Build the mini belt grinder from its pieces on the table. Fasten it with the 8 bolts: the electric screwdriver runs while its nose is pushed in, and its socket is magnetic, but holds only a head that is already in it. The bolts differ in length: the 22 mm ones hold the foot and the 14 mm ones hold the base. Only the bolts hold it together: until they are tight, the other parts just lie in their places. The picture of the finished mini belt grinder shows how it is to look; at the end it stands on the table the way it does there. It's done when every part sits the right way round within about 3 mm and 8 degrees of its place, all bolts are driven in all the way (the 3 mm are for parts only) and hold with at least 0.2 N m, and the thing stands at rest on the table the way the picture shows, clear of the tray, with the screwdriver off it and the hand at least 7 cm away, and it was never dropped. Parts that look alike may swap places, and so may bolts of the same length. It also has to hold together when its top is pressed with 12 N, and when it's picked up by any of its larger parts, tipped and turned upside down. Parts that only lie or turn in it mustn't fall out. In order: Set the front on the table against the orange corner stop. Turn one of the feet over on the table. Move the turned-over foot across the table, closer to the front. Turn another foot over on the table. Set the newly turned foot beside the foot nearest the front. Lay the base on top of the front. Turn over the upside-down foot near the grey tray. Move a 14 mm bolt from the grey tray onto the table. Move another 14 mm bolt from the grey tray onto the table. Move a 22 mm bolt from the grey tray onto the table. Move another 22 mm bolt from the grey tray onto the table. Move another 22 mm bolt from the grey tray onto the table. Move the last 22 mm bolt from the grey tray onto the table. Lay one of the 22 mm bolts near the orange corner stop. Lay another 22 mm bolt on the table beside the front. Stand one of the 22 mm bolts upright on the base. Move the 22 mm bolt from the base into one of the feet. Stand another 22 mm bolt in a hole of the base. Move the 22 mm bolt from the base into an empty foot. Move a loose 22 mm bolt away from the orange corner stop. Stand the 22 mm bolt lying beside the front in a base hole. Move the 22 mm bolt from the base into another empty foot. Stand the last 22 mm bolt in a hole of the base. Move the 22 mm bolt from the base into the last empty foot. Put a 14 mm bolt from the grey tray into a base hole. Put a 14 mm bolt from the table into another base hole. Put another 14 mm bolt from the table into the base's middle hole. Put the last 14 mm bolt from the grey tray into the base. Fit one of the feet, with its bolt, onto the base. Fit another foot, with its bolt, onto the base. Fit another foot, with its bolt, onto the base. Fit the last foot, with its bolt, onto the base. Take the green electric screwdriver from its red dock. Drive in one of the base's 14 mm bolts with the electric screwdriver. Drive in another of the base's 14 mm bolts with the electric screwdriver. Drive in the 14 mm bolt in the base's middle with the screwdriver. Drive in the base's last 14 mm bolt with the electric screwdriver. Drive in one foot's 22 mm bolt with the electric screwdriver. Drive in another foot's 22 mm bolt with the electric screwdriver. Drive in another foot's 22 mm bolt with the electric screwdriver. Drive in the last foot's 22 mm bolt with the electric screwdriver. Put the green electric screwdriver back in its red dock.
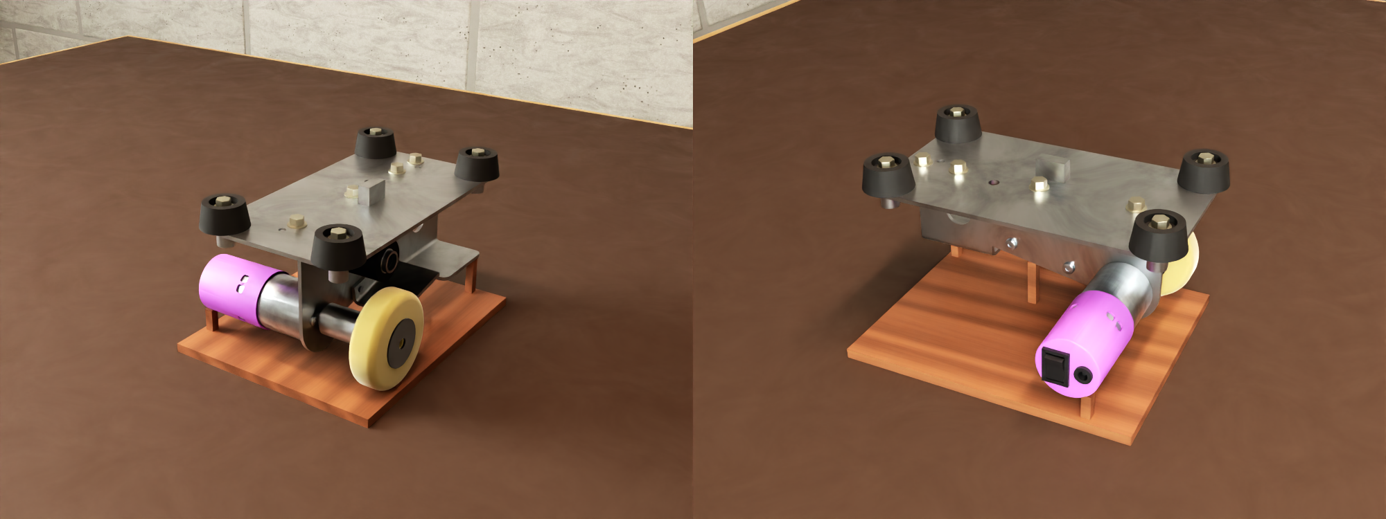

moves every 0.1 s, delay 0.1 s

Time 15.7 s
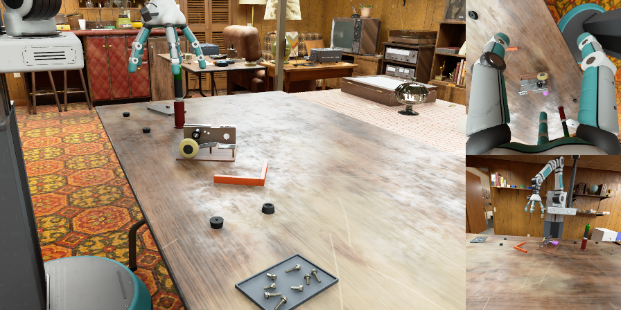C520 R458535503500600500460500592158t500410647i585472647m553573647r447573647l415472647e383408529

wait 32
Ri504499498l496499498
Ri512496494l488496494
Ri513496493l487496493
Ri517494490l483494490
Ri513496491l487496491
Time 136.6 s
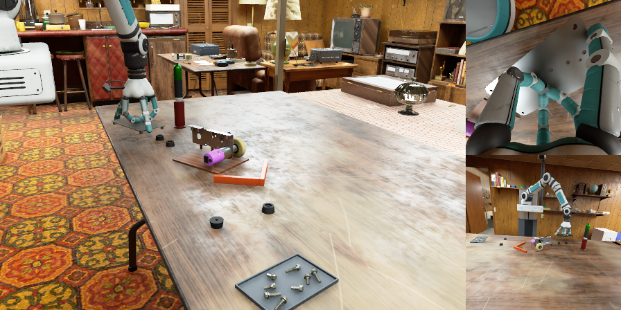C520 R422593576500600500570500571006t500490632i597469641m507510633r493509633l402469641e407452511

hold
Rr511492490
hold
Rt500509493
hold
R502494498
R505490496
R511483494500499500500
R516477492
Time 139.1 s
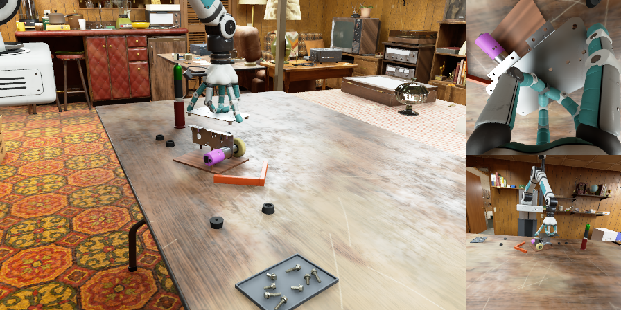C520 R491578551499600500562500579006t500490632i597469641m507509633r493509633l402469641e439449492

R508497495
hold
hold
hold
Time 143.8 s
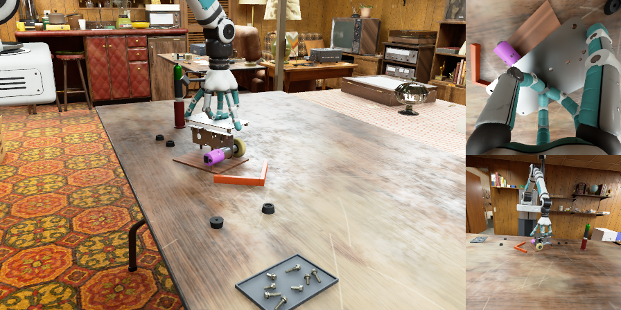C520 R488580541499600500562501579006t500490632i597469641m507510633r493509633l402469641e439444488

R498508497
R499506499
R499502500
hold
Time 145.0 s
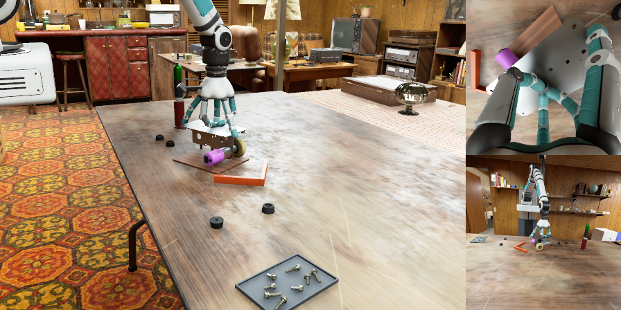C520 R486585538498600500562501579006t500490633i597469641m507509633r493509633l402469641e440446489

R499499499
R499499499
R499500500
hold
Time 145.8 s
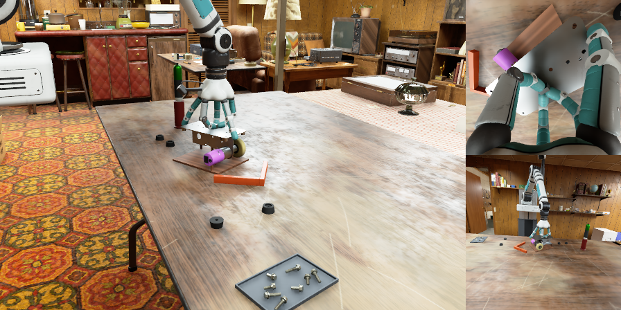C520 R486586538498600500562501579006t500490633i597469641m507509632r493509632l402468641e440447489

R499499497r512493489
hold
R500499498
hold
R500499499
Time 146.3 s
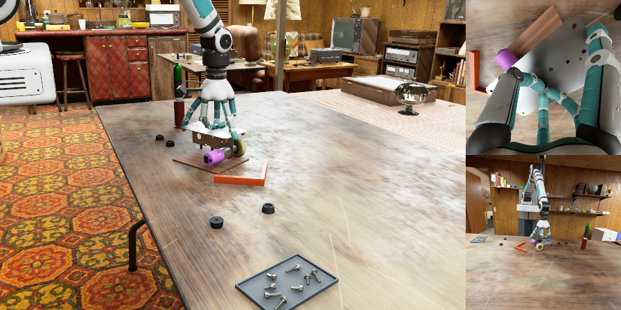C520 R486586537498600500562501579006t500490633i597469641m507509632r493509632l402468641e440447489

R500499500
R500498500500500500500
R500498501
R499499501
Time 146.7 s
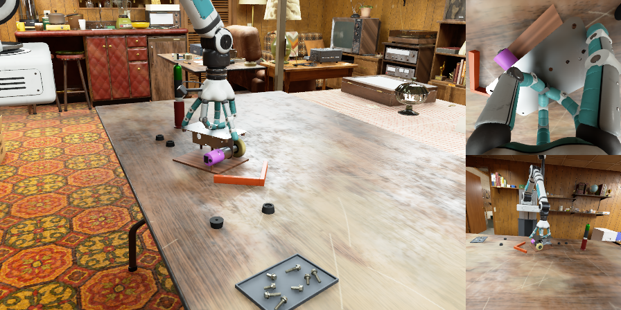C520 R486587537498600500562501579006t500490633i597469641m507509632r493509632l402468641e441447489

R499499502500501500500
R498499501500500500500
R498499500t500509493r505491492
R498499499
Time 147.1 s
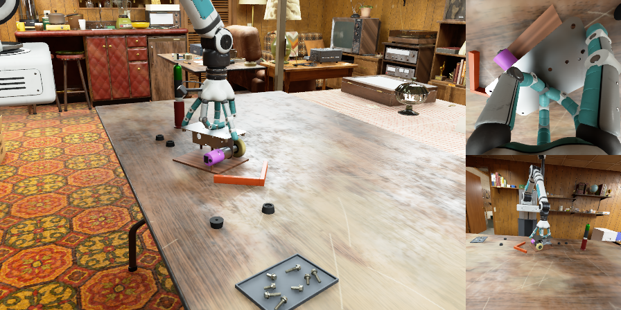C520 R486587538498600500562502578006t500489633i597469641m507509632r495510632l401468641e441447489

R498499498
hold
R499499497m494491492
R500499497
R501499498
hold
R501499500
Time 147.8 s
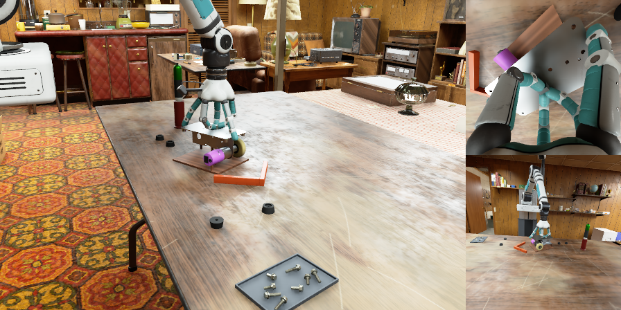C520 R486587538498600500562501579006t500489633i597469642m506509632r495509632l401468641e441447489

hold
R500499501
hold
hold
hold
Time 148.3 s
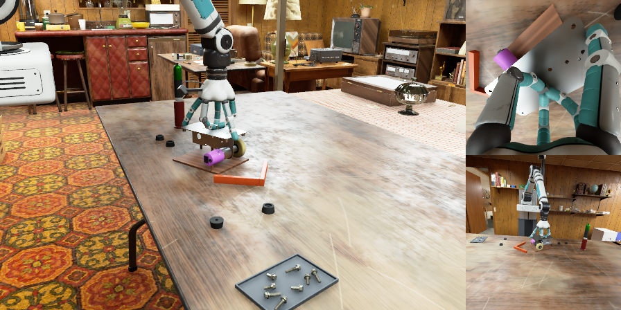C520 R486587538498600500562502578006t500489633i597469642m506509632r495509632l401468641e441447489

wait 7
R499499500
R499499499
R498499498
R498499497
hold
hold
hold
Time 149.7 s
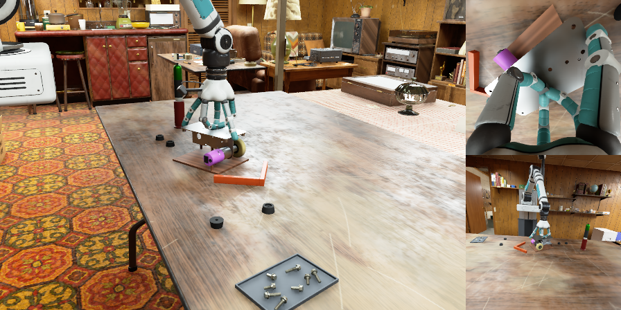C520 R486587538498600500562501578006t500489633i597469642m506509632r495509632l401468641e441447489

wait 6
R499499498
R499498499
hold
R500499499
hold
hold
hold
hold
hold
R499500499t500507495i496501502m495493495r504493495l499499499
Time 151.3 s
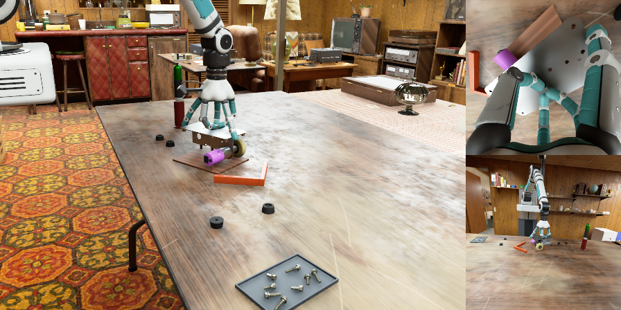C520 R486587538498600500562501578006t500489633i597469642m506509632r495509632l401468641e441447489

Rt500502498i499500501m498498498r501498498l499500500
Rt500499500i499500500m500501500r500501500
Ri499500500r500501500
Rt500499500i499500500m501501500r500501500
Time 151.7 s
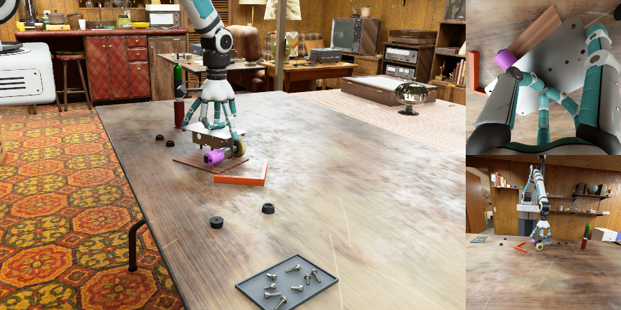C520 R486587538498600500562501578008t500488633i597469641m507510632r494510632l401468641e441447489

Rt500499500m500501500r500501500l501500501
R500499499t500496500i499500501m501503499r499503499l500500501
Rt500492500i502499499m503505500r496505500l496498497
Rt500490500i506498496m504505500r496505500l493497494
Rt500495500i513496491r496504501l495498496
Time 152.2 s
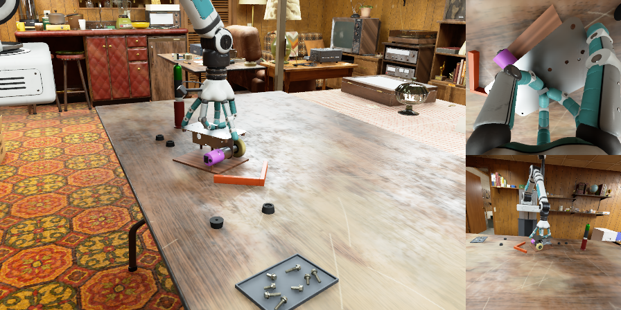C520 R486587538498600500562501578014t500484633i598469641m509512632r492513632l400468640e441447489

Rt500499500i512496491l490497492
Ri509497493
Rt500501500
Ri503499497l496499496
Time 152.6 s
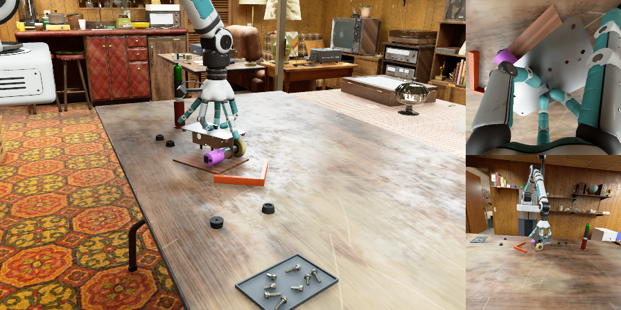C520 R486587538498600500562501579024t500479632i610465632m512516632r489516632l393465634e441447489

Rl497499497
Rl497499497
Rr499500500
hold
R500498499l497499497
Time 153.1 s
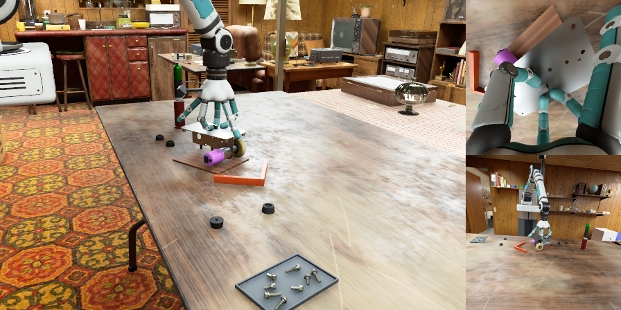C520 R486587538498600500562501579024t500480632i613464629m512516632r489516632l389464631e441447489

R500493499
R502487499
R507483500
R513481501
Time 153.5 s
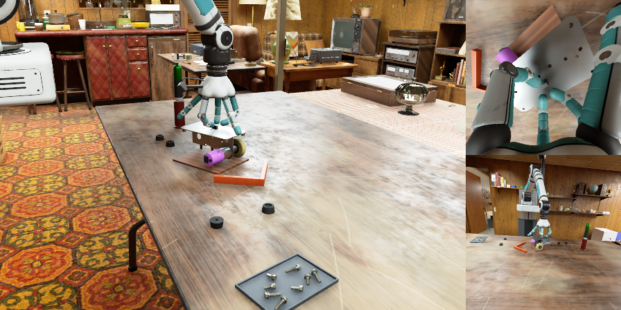C520 R487583538498600500562501579024t500480632i613464629m512516632r488516632l389464631e440446488

R517481502
R517482501
R514485501
R509490500
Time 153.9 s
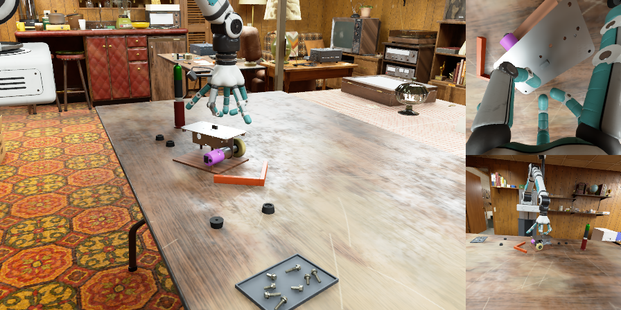C520 R494576539498600500562501578024t500480632i613464629m512516632r488516632l389464631e441445486

R504495499
hold
hold
hold
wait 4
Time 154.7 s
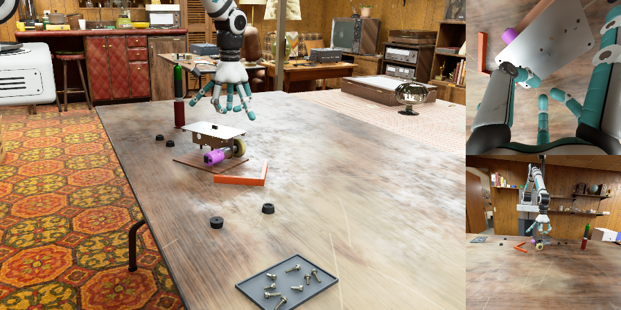C520 R496574539498600500562501579024t500480632i613464629m512516632r488516632l389464631e441445486

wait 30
Rt500499501m501501501r500501501
Rt500489509m507510509r493509509
Rt500466517m521529517r480528517
Rt500446515m532544515r468544515
Rt500448506m531543506r469543506
Rt500463497r479529498
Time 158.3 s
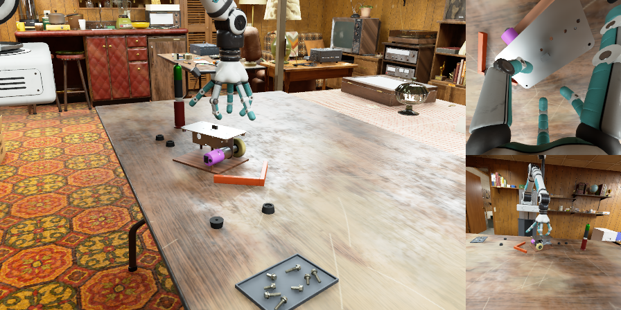C520 R496574539498600500562501579066t500458647i613464629m524533646r476532646l389464631e441445486

Rt500481496m512517496r488517496
hold
hold
hold
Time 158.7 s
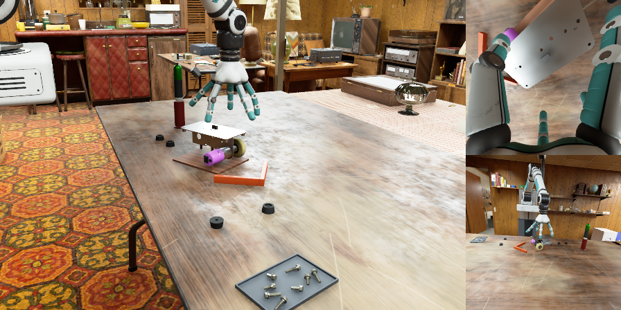C520 R496574539498600500562501579158t500411647i613464629m551570648r449570648l389464631e441445486

hold
B498500500
B488500500
B473499500
